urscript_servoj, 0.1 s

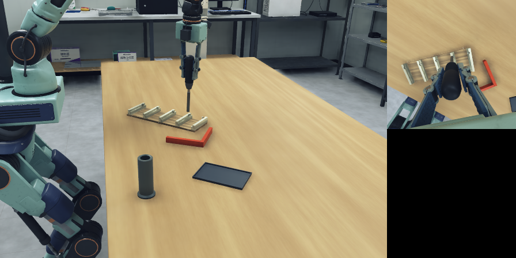R joints 13 32 26 89 -12 62 -33, 555 65 952, -2 6 -100, 74 -67 -5, 32. Torso joints 306. Base. Camera 250 -1295 1330, 21 89 -40, 97 -22 2
servoj([0.2274, 0.5639, 0.4527, 1.5618, -0.2066, 1.0779, -0.5783])
rq_move(196)
set_torso([0.306])
set_base([0.000, 0.000, 0.0000])

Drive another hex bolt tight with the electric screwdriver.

servoj([0.2107, 0.5480, 0.4419, 1.5834, -0.2319, 1.0522, -0.5555])
rq_move(255)
set_base([0.000, 0.000, 0.0001])
